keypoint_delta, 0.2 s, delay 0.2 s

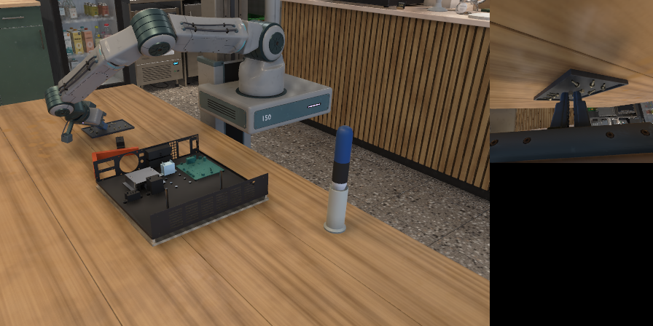R -467 519 1359, 23 62 75, -96 0 29, 6. Base. Camera 1304, 0 43 90, 100 0 0

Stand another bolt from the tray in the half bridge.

R499457502519524463534524468 B500500500
